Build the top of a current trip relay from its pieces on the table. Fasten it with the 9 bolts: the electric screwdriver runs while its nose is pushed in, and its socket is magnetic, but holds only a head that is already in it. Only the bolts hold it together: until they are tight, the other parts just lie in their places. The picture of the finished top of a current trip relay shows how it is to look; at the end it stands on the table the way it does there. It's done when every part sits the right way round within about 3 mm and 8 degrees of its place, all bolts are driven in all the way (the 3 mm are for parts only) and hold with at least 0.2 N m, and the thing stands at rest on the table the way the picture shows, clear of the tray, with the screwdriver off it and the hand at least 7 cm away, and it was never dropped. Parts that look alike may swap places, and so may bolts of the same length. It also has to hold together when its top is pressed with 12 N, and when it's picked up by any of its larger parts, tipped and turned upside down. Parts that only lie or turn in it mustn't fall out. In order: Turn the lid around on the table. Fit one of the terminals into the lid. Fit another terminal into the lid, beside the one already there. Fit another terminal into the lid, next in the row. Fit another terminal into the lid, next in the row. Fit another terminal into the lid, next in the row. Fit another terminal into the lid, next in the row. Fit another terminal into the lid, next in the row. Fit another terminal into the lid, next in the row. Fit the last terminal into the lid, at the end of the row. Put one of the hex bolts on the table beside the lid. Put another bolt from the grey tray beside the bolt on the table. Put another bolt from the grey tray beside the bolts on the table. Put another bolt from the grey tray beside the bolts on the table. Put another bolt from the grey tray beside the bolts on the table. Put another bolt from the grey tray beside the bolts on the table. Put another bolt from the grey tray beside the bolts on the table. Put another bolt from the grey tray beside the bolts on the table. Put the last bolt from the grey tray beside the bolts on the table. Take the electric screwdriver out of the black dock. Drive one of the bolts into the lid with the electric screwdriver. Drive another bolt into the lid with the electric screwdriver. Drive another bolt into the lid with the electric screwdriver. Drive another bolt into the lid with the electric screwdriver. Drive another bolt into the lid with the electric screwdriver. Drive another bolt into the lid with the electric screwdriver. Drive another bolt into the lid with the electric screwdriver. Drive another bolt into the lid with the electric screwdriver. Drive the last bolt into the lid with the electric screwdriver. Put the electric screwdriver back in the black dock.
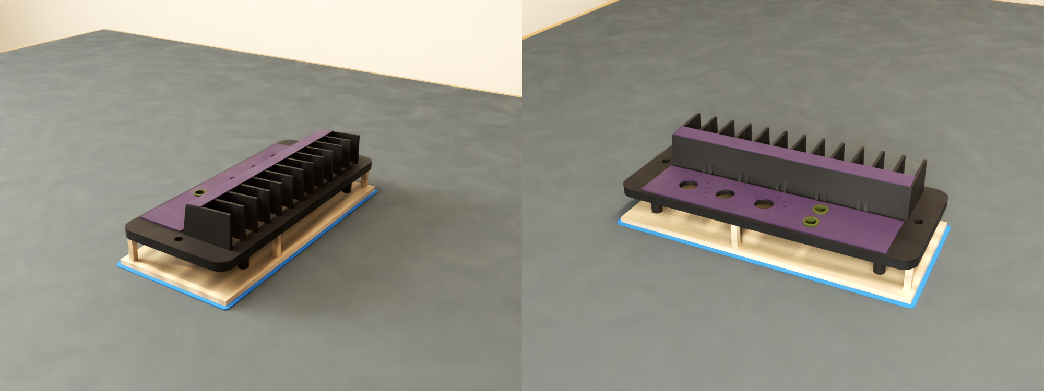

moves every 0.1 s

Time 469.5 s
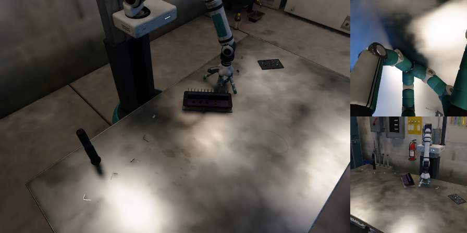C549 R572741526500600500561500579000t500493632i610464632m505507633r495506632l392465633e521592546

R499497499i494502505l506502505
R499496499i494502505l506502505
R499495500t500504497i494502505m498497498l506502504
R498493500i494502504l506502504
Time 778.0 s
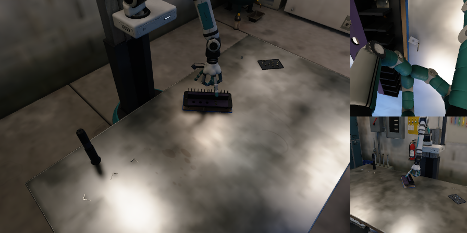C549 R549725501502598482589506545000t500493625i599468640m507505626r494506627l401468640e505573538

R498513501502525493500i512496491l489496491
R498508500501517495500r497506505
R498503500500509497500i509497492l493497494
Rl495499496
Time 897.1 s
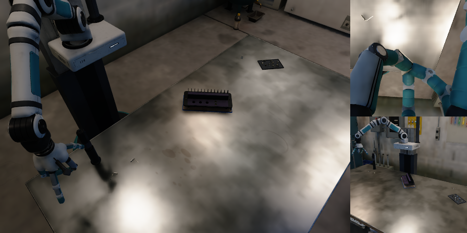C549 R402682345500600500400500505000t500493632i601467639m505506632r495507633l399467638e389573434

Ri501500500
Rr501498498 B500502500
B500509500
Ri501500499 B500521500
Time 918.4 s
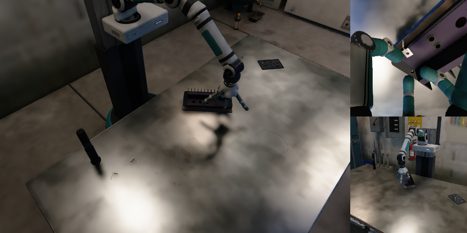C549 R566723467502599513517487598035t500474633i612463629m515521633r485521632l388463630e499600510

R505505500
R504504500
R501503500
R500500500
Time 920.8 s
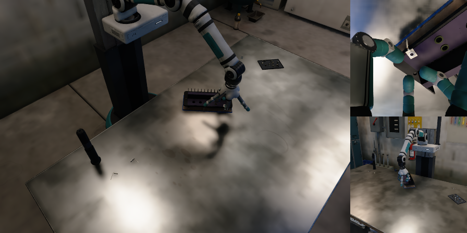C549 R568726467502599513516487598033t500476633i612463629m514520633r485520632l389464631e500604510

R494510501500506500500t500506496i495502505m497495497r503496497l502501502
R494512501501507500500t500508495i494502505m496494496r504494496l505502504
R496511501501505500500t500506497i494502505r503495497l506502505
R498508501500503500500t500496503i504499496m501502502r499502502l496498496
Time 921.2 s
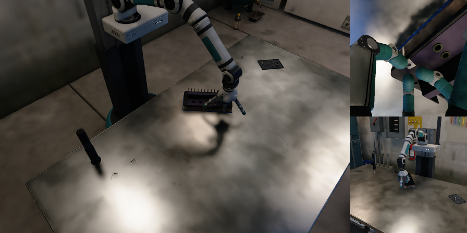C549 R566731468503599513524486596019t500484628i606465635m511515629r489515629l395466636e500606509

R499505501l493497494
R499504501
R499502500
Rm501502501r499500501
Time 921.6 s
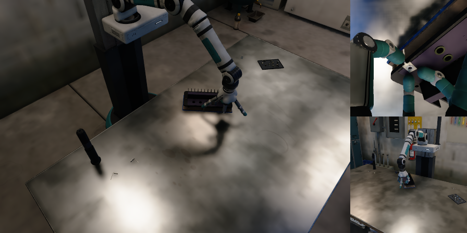C549 R566732468503599513525487596029t500477632i613464629m513517632r487518632l388464630e501607509

hold
Rt500501500m500501501r500500501
Rt500505500m498497501r502497501
hold
Rt500505501m497497501r502496501
Rt500504500m497497500r502496500
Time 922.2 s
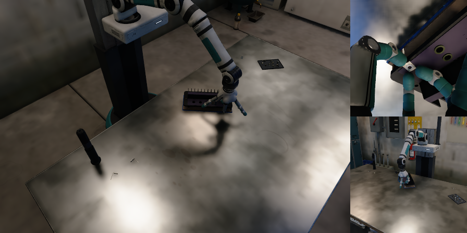C549 R566732468503599513525487596020t500482633i613464629m511514632r489515632l388464630e501607509

Rr502496500
Rt500502498i499500501m499498499r501499499
Rt500503497i497501503m499498498r501499498l501501501
Rt500504497i496501504m498497498r502498498l503501502
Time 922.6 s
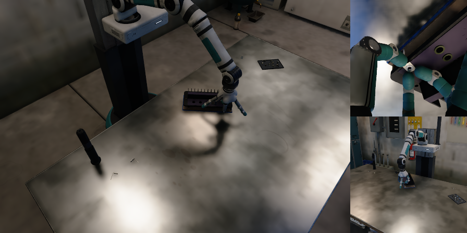C549 R566732468503599513525487596018t500483633i612464630m510514632r490514632l389464631e501607509

Ri495502504r502498499l503501503
Ri494502505
Ri495502504
Ri496501503l500500499
R498501500502500500500
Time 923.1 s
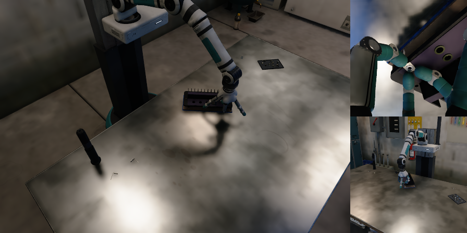C549 R566732468503599513525487596018t500483632i606466635m510514632r490514632l392465634e501607509

R498501500504500499500
R498501500506500498500
R498501500506500498500
Ri499501501
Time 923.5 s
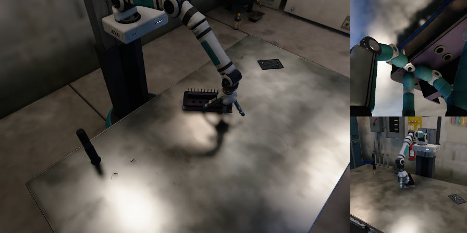C549 R566732468505598520524479595018t500484632i604466636m510514632r490514632l397467638e500610507

Rm498496498
hold
R497500500
R497499500
Rt500503499
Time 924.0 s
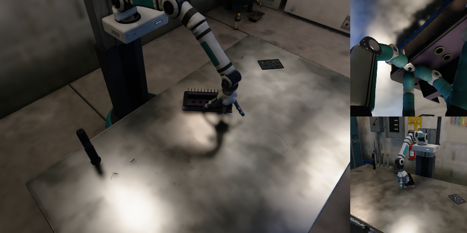C549 R566732468505598521524479595018t500484632i603466637m510514632r490514632l397467638e500610507

hold
hold
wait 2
Rm499496498
hold
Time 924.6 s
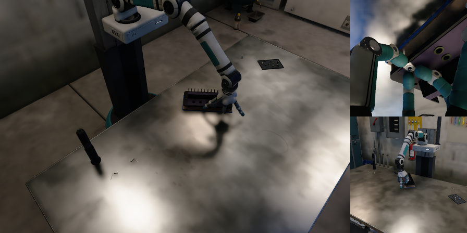C549 R566732468505598521524479595018t500484633i603466637m510514632r490514632l397467638e500610507

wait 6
Rm498497498
hold
hold
hold
hold
Rr503497498
hold
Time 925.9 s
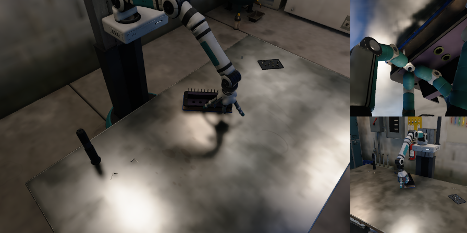C549 R566732468505598521524479595018t500484633i603466637m510513632r490514632l397467638e500610507

hold
hold
Rm497498498
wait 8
Rr503497497
hold
hold
hold
hold
hold
hold
Rt500502499m496498498
hold
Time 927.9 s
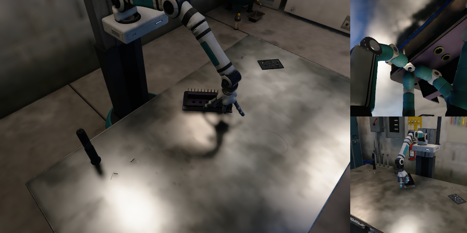C549 R566732468505598521524479595018t500484633i603466637m510513632r490514632l397467638e500610507

hold
hold
hold
R499498500
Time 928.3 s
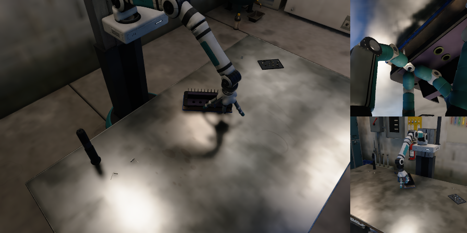C549 R566732468505598521524479595018t500484633i603466637m510513632r490514632l397467638e500610507

R499496500
R498493499
R498487497m497499498
R498480497
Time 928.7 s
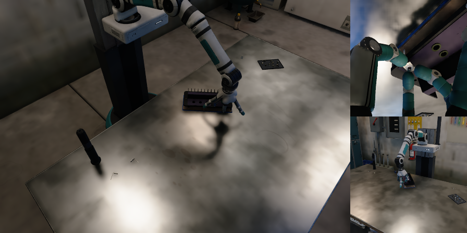C549 R566730467505598521524479595017t500484633i603467637m510513632r489514632l397467638e499608507

R496472501499499500500
R492469506496498501500
R486470513490497502500
R479475520486496503500
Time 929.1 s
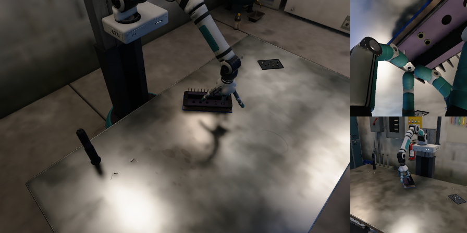C549 R561717470503599511521489597017t500484633i603467637m510513632r489514632l397467638e497593511

R472482525485495503500
R468489528485495503500
R466495528485495504500
R468499529485495504500
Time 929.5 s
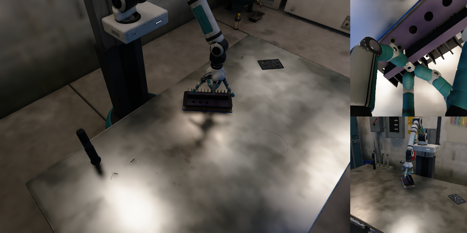C549 R548713481499599489514511598017t500484633i603467637m510513632r489514632l397467638e493575523

R476503531485495503500m496499499
R486507532486496502500
R495512529489497502500
R500515522493498502500m497499498
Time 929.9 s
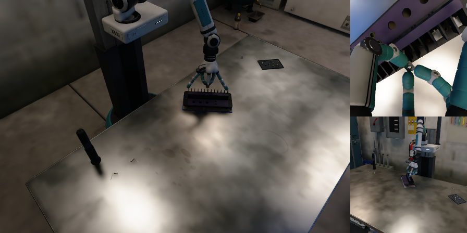C549 R543717493498596471508529595017t500484633i603467637m509513632r489514632l397467638e495570533

R501516512496499501500
R500514504r504498498
R498510501500500500500l496499497
R498505500
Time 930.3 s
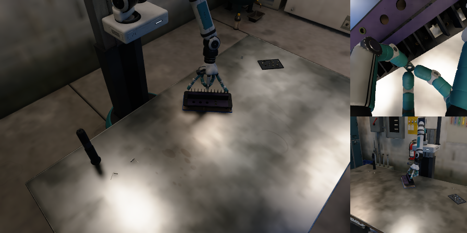C549 R544722495497595469507532595017t500484633i603467637m510513632r489514632l397467638e499574534

hold
hold
R499499500
Ri499500501
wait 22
Rr504499498
hold
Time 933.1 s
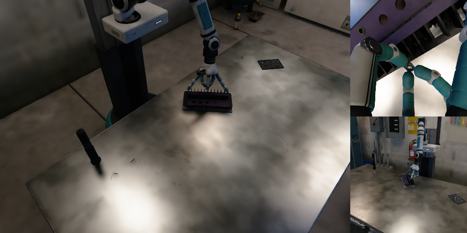C549 R543723495497595469507531595017t500484633i602467638m510513632r489514632l394466635e499575534

hold
hold
Rt500502498
hold
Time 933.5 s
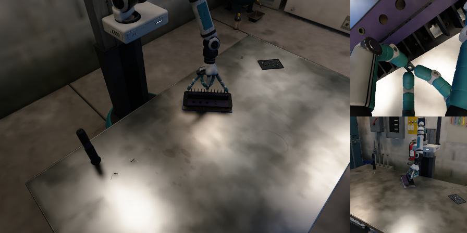C549 R543723495497595469507531595017t500484633i602467638m510513632r490514632l394466635e499575534

hold
hold
Rm496498498r504498498
Rt500502499
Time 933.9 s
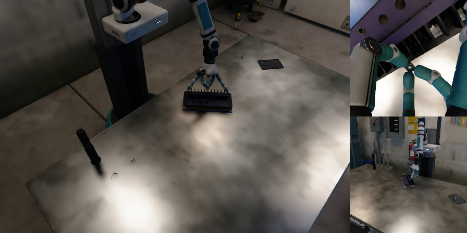C549 R543723495497595469507531595017t500484632i602467638m510513632r490514632l394466635e499575534

Ri500500499
hold
Ri501500499r504498497
hold
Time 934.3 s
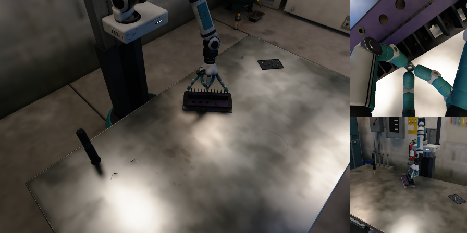C549 R543723495497595469507531595017t500484633i602467637m510513632r490514632l394466635e499575534

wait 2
Ri499500501
hold
R498499499
R497499497498499499500i498501501
R496500496497498498500i497501502l501500501
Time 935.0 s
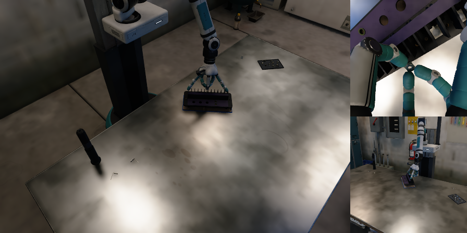C549 R543723494498595468507532594017t500484633i602467638m510513632r490514632l394466635e499574534

R497502497498498499500i496501503l502500502
R498504498i495501503r503498498l503501502
R499504498t500501499
R499503499i498501501m497499498
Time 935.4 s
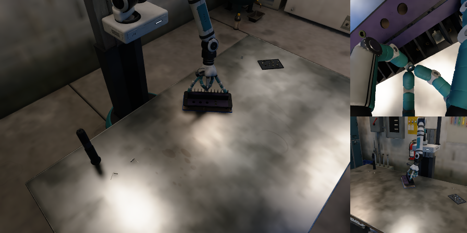C549 R543725493499594466505534594017t500484633i597468641m510513632r490514632l399467639e499576534

R499503499i501500499r503499498l497499498
R499503500i502500499
R498503500l495498496
R498502500i502500499l496499497
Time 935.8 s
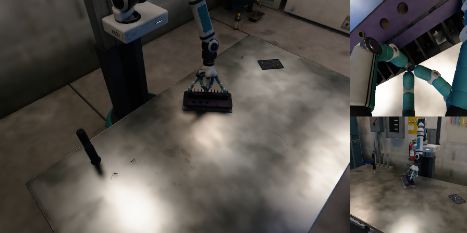C549 R543726493498594466505534594017t500484633i599467640m510513632r490514632l397467638e500577533

Rt500501500
R498501500
Ri501501500l498499498
hold
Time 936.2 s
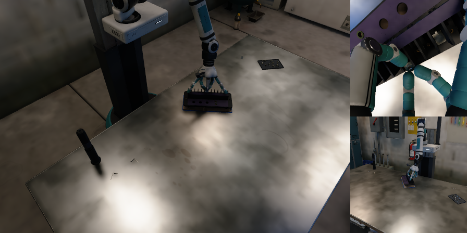C549 R543726493498594466505534594017t500484633i600466639m510513632r490514632l395466636e500577533

Rt500501499
Ri500501500
hold
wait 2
R497500501
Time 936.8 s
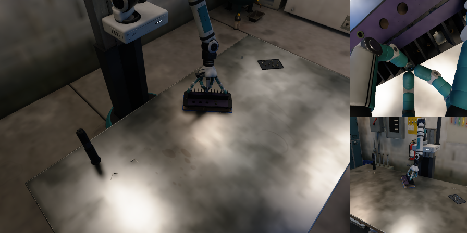C549 R543726493499594466505534594017t500484633i602466638m510513632r490514632l397466637e500577533

hold
R497501501
R497502500500502499500r502499499
R497502501500505499500
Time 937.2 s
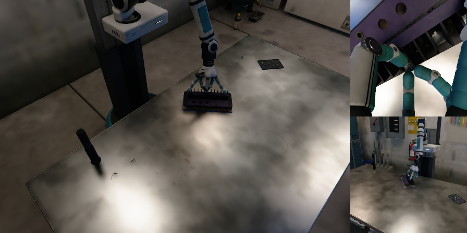C549 R542726493498594465507535594017t500484633i601464638m509513632r490514632l397466637e500577533

R497502501500506499500
R497502501501507499500
hold
hold
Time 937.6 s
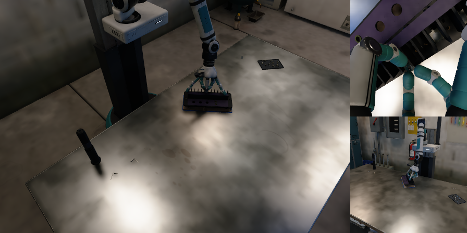C549 R542727493496594466513534593017t500484633i603464636m509513632r490514632l397466637e501578533

R497502501500499500500
R497503501500496500500
R498503501501493500500
R498502501501492499500l497501498
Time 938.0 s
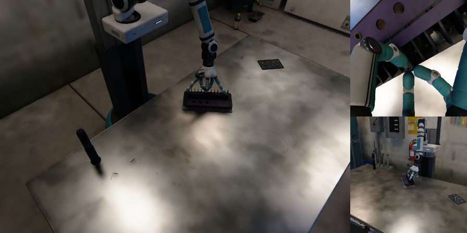C549 R542727493498594465506535594017t500484633i605466635m509513632r490514632l397463637e501578533

R498501500501492499500
R499501499501492500500
R500501499500494500500
Rm498499499
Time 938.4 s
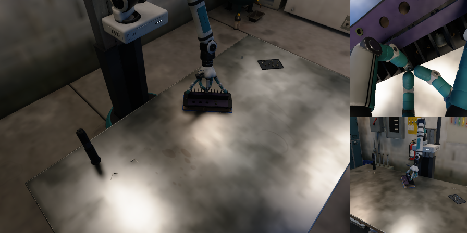C549 R542727493501594465499535594017t500484633i606466635m509513632r489514632l396464636e500577533

R499501501501500500500
R499501501501504500500
R498501500501506499500
R498501500501506499500
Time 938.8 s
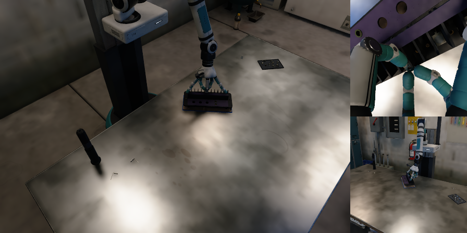C549 R542727493500594465504535594017t500484633i605464635m509513632r489514632l394467636e500577533

hold
R498501500500502500500
hold
hold
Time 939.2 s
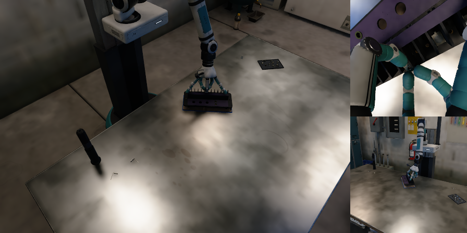C549 R542727493499594465506535593017t500484633i605464635m509513632r489514632l394466635e501577533

hold
Rr503499498
hold
hold
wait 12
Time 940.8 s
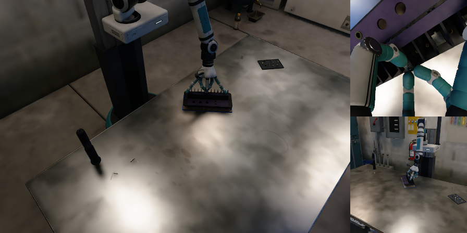C549 R542727493499594465506535593017t500484633i605464635m509513632r490514632l394466635e501577533

R498501500501501500500
hold
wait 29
Rm499499498
Ri497503503l499499499
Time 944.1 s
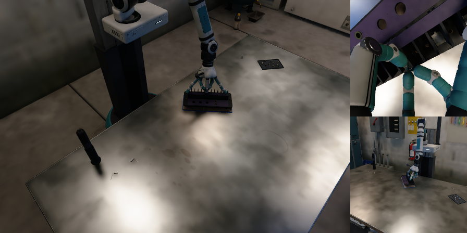C549 R542727493499594465506535594017t500484633i605464635m509513632r490514632l394466635e500577533

R498501499500501501500i498501502m499499499r501499499
R499500497499502502500t500499500i499500500m499500500r499500500l499500500
R499499497496502502500i500499500m500501500
R498498498492501501500i500500499r499501500l501501501
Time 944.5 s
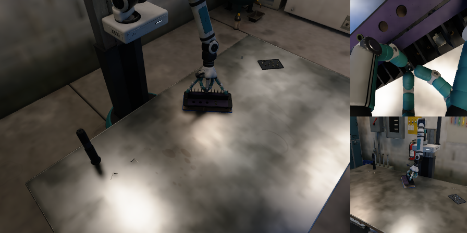C549 R542727492497593464506536593017t500484633i605464635m509513632r489514632l393465634e501578534

R498498499489500501500t500498500i501500500m501501500r499502500l498500499
R499498500487500501500t500499500r500501500l501500501
R499498499489500501500t500496500i501500500m503502500r498503500l501500500
R499497497493500501500i502500498l498499498
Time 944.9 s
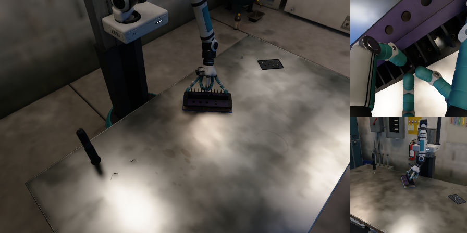C549 R542726492496586449506551586021t500482633i606463635m510516632r488516632l393466635e504580538

R499496495t500496500i503500497m504502500r498503500
R498496494499500500500t500494500i504500497m507504500r497505500
Rt500493500i503500498m509504500r496506500
Rm508503500r495506500l496499497
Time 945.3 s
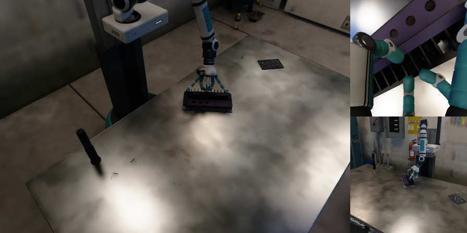C549 R543725490496584445506555583036t500475633i607464634m514523632r485521632l393465635e504580538

R498498500i504500497m506501500r497503500
R499497502t500502499i505499496m500501500r499500500l494498495
R500493504t500503500m497497500r503496500
R502488505m496497500
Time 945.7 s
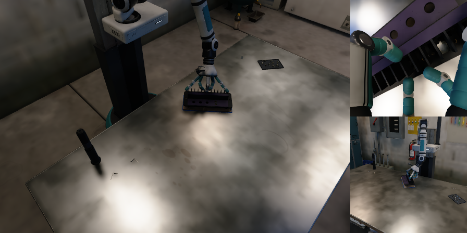C549 R542725490495584446506555584042t500473632i611464631m519524632r482524632l389464631e504579538

R505485506505500499500m497497500
R508486506513500499500t500501499m499499499r501499499
R511486505518500498500t500505497i497501503m498497498r502497498l501500500
R512487504518500498500t500508495i494502505m496495496r504495496l504501503
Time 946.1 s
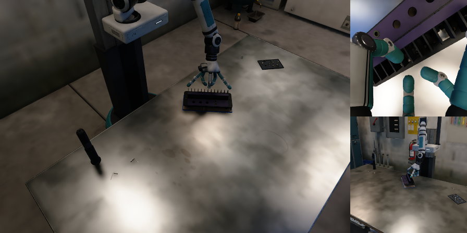C549 R546719493496591459506541591034t500476632i613463629m515521632r485520632l389464631e499574537

R512489504517500498500i494502505m496495497l507502506
R509492503513500499500t500504498i494502505r503496498l506502505
R504495502507500499500t500494504i505498496m501502503r498503503l492497493
R500498501m502503504r497504504l492497493
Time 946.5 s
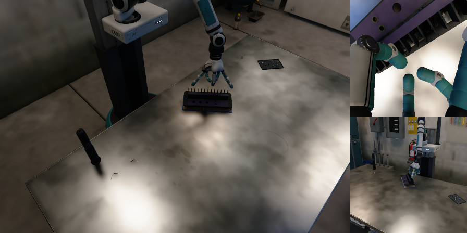C549 R550716495498597476507524597023t500482629i607465634m512517629r489516629l396466637e497572534

hold
Rl496499496
Ri501500499
hold
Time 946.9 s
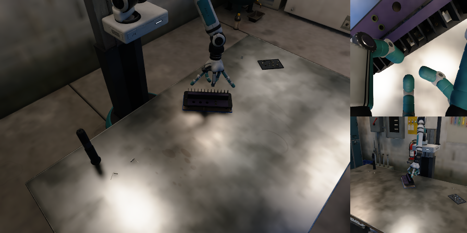C549 R550716495498597476507524597032t500476632i612463630m514519633r486520632l389464631e497572534

Rl497499497
Rl497499498
hold
hold
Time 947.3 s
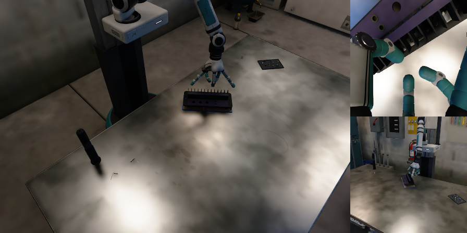C549 R550716495498597476507524597032t500476633i612463629m514519633r486520633l388464630e497572534

hold
hold
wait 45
B500492500
B501478500
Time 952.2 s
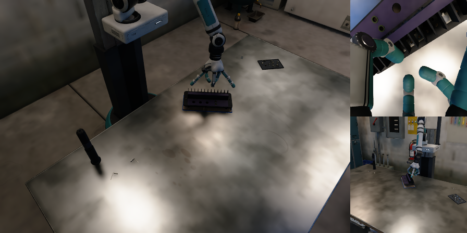C549 R550716495498597476507524597032t500476633i612463629m514519633r486520633l388463629e496572534

B502462499
B502451499
B502446499
B502450499
